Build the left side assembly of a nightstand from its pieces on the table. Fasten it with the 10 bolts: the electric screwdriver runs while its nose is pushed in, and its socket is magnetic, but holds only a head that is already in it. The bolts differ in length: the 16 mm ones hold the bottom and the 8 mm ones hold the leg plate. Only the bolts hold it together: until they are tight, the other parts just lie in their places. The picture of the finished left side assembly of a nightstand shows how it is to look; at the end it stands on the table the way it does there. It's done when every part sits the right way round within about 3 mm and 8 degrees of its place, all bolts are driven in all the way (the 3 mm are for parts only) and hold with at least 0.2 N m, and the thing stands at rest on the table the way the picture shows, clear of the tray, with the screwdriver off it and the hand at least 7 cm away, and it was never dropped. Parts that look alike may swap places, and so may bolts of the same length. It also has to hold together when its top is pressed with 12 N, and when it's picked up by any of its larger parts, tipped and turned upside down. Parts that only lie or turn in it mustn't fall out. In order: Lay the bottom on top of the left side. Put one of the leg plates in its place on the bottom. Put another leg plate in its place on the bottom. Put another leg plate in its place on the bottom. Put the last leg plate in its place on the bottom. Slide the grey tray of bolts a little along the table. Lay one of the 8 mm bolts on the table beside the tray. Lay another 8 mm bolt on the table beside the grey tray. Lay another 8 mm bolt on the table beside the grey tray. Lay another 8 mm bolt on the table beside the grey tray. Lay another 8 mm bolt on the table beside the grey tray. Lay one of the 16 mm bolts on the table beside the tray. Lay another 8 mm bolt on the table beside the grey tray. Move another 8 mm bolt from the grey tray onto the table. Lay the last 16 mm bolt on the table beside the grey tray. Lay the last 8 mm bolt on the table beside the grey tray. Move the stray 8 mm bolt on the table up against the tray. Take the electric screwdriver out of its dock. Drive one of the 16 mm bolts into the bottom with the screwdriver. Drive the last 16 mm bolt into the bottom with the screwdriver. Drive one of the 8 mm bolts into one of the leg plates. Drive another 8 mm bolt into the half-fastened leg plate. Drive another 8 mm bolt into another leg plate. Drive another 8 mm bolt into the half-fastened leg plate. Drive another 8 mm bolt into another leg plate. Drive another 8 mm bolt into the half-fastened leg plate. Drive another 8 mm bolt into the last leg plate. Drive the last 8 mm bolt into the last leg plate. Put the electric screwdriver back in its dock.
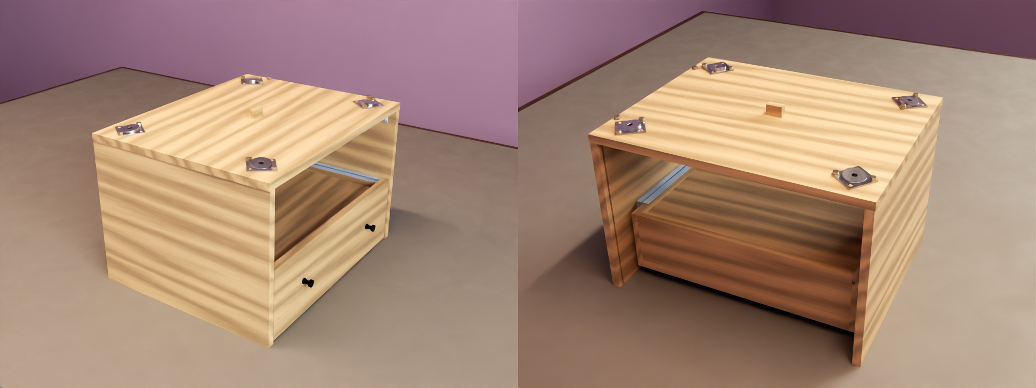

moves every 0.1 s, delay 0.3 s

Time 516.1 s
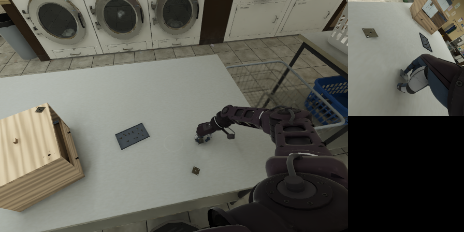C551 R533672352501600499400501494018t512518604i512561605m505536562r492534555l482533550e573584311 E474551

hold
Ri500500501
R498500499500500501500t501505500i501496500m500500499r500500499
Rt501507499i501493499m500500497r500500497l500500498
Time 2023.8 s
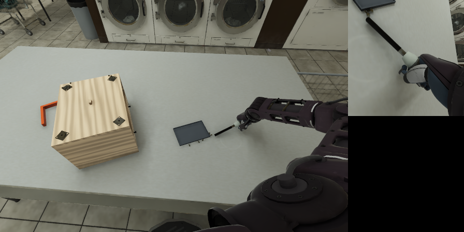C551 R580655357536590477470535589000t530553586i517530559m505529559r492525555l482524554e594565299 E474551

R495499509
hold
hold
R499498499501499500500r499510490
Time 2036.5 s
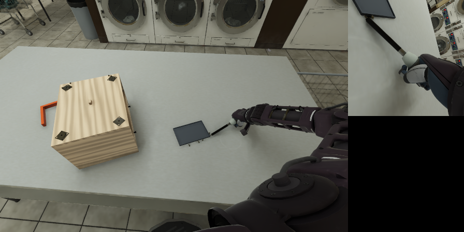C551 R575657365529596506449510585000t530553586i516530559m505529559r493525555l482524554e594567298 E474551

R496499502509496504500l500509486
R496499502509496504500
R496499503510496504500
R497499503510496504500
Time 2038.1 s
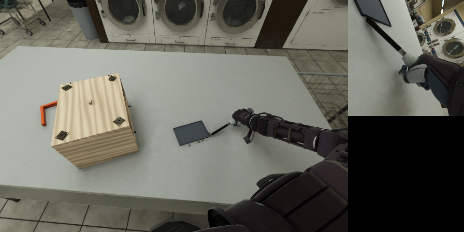C551 R573657368516593533440483578000t530553586i517530559m505529559r493525555l482525554e597576288 E474551

R504498501
hold
hold
hold
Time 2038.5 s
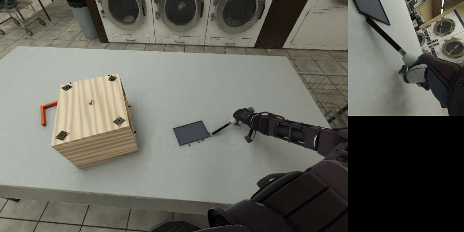C551 R575657369516593533440483578000t530553586i517530559m505529559r493525555l482524554e597576288 E474551

hold
Rl500509486
hold
hold
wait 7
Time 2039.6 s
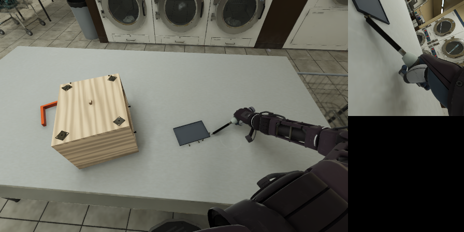C551 R575657369516593533440483578000t530553586i517530559m505529559r493525555l482525554e597576288 E474551

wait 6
Rm499509491r498510489
hold
hold
hold
Rr499510490
hold
Rm500509491
hold
hold
hold
hold
Ri500509487
hold
Rr499510490
Ri501509487
hold
hold
hold
hold
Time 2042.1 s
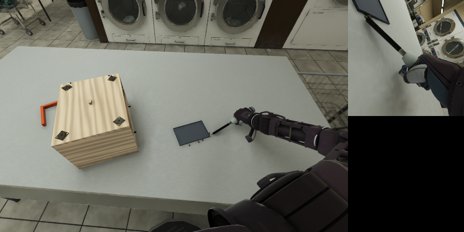C551 R575657369516593533440483578000t529553586i516530559m504529559r492525555l482525554e597576288 E474551

hold
hold
Rm500509491
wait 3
Ri502509487
hold
hold
Rr499510491
Ri501509487
hold
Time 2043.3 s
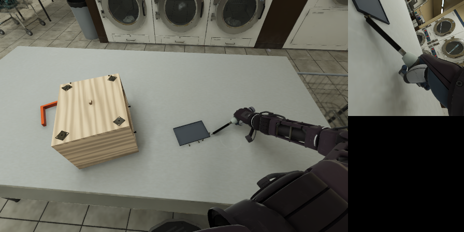C551 R575657369516593533440483578000t530553586i517530559m505529559r493525555l482525554e597576288 E474551

hold
hold
hold
hold
Rr499510490
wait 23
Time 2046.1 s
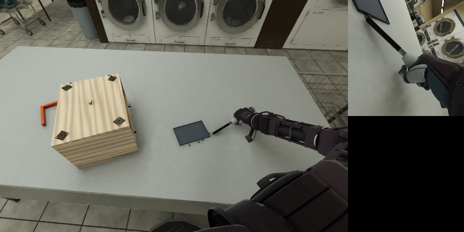C551 R575657369516593533440483578000t530553586i517530559m505529559r493525555l482525554e597576288 E474551

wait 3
Ri500509487
hold
hold
R502494500i501509487
R505489501
R507481502
R508476503
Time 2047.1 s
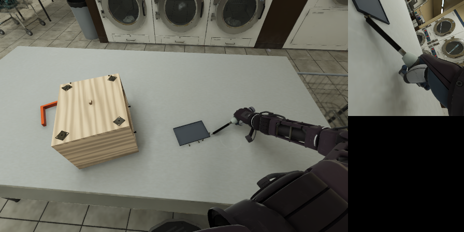C551 R575656369516593533440483578000t529553586i516530559m505529559r493525555l482525554e597576288 E474551

R501472505502499499500
R488471506504497499500
R473472505507495497500
R462474504510494497500
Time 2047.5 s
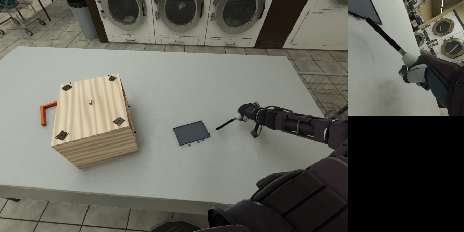C551 R578649371516593533440482578000t529553586i516530559m505529559r493525555l482525554e599570289 E474551

R457474504511494496500
R456474505511494496500
R456474506511493497500r498510490
R456475506510493497500
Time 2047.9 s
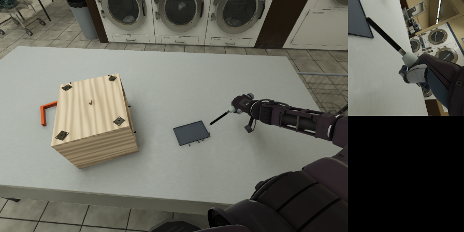C551 R567637374517588545434476571000t529553586i516530559m505529559r493525555l482525554e600566288 E474551

R456476506510492496500
R457476505509490495500i502509487
R457475503508488495500
R456473503507487494500r499510490
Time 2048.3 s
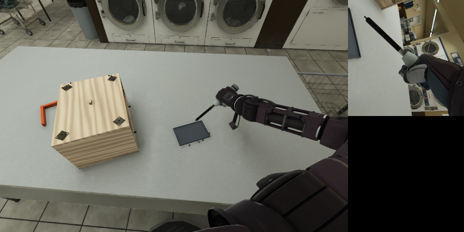C551 R548627377517579559426470560000t529553586i516530559m505529559r492525555l482525554e598570290 E474551

R455473503507487494500
R457475504507487494500
R457475504507487494500i501509487
R457475503506487494500
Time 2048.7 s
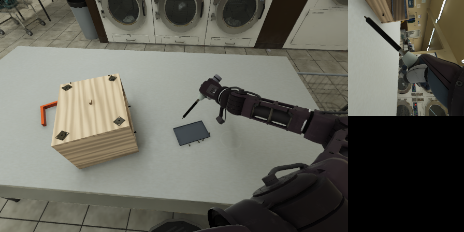C551 R530616379512570571415471544000t530553586i517530559m505529559r492525555l482525554e594573295 E474551

R456474503508487494500
R456473503510488493500
R457473503512490492500
R457472504513490492500
